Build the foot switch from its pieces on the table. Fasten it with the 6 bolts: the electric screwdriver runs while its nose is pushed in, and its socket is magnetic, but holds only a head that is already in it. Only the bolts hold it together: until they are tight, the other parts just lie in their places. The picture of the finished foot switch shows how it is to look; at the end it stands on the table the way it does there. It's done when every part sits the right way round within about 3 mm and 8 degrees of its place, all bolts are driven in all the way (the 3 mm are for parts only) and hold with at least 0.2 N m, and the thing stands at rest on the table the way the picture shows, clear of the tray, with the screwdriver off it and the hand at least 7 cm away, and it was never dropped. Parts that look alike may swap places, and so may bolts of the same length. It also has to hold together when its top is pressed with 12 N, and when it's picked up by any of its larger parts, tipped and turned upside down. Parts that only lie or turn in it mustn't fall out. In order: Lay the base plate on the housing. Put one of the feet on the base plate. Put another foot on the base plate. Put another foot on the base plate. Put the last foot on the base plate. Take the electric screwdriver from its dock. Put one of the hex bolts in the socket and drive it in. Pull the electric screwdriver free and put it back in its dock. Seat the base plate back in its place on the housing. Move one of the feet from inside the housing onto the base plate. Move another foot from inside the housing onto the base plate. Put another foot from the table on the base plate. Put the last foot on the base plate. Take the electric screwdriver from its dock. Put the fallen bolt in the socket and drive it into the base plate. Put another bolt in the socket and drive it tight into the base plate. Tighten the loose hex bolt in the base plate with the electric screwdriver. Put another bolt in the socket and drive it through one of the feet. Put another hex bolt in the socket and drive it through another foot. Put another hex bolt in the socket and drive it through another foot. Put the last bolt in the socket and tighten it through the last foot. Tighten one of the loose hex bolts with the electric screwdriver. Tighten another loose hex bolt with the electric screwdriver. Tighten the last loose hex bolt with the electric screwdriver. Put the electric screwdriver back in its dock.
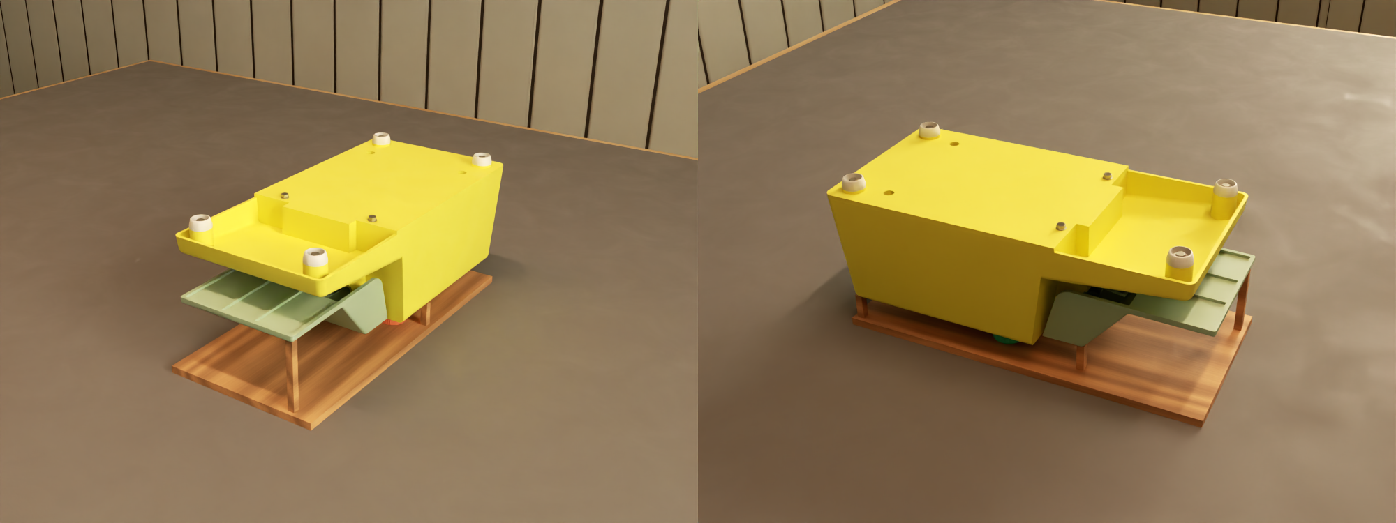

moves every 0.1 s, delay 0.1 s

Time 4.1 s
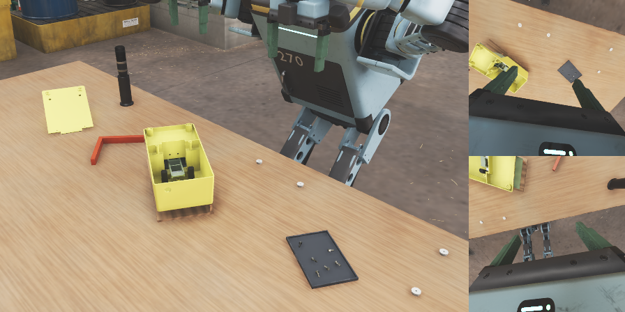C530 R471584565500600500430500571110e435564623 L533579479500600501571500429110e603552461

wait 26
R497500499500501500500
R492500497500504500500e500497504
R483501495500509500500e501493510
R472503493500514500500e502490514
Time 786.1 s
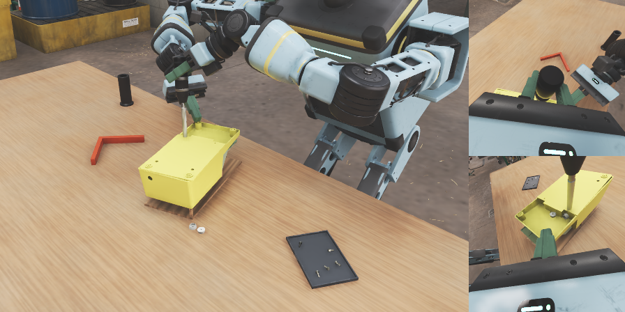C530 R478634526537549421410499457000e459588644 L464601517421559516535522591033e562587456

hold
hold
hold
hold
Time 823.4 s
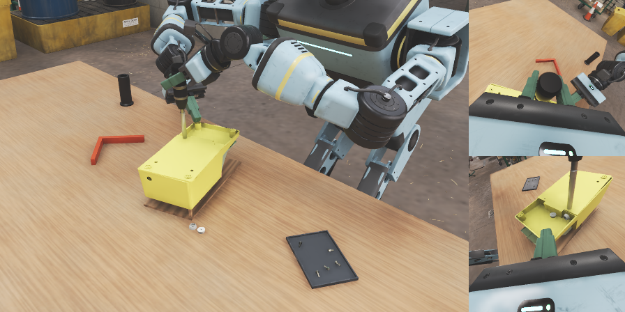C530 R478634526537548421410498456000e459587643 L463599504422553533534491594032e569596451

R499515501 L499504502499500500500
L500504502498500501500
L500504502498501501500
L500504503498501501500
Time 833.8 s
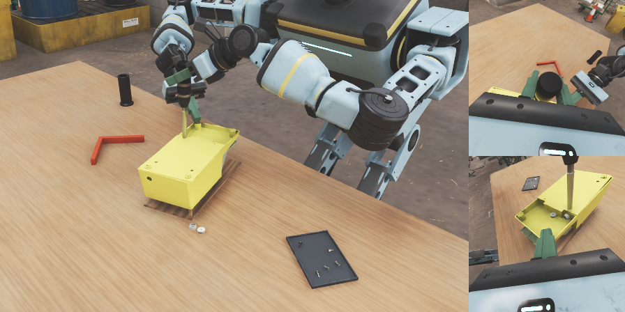C530 R478634526537549421410499456000e459587643 L465598507418549530535501594033e570597450

L497505497501500496500
L495505498500500495500
L495506498500500495500
L496506497
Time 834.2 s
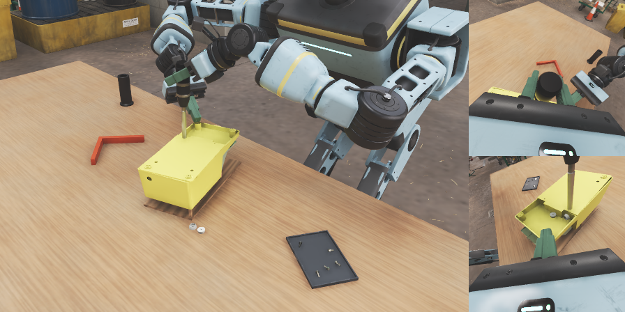C530 R478634526537549421410499456000e459587643 L464598508419551530535501594033e569596451

L497506497501499496500
hold
hold
L498505497501500497500
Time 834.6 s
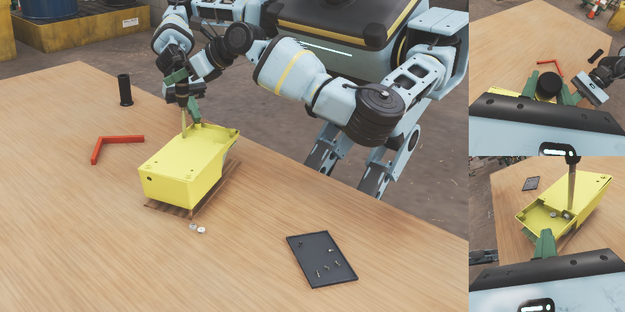C530 R478634526537549421410499456000e459587643 L464598508420552529534501594033e568596451

hold
hold
hold
hold
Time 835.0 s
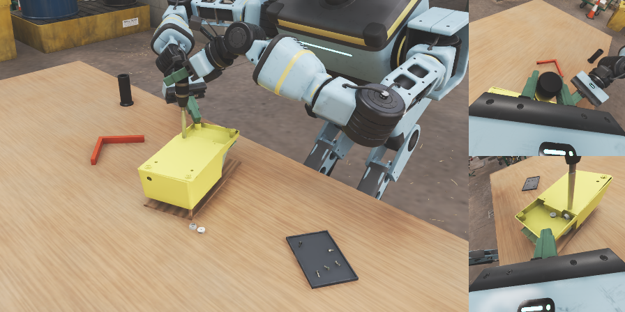C530 R478634526537549421410499456000e459587643 L464598508420552529535501594033e568596451

hold
hold
hold
hold
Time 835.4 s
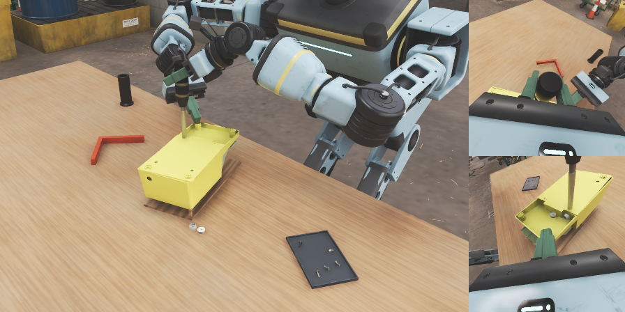C530 R478634525537549421410499456000e459587643 L464598508420552529535501594033e568596451

hold
hold
hold
hold
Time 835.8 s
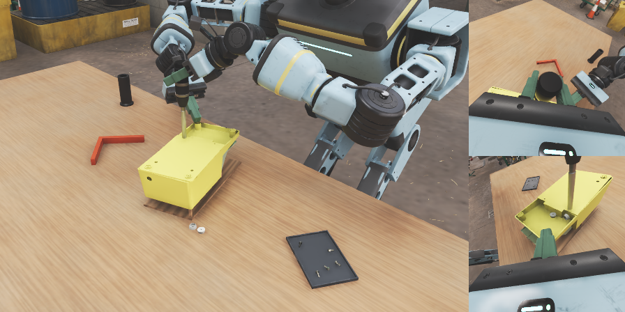C530 R478634525537549421410498456000e459587643 L464598508420552529535500594033e568596451

hold
hold
hold
hold
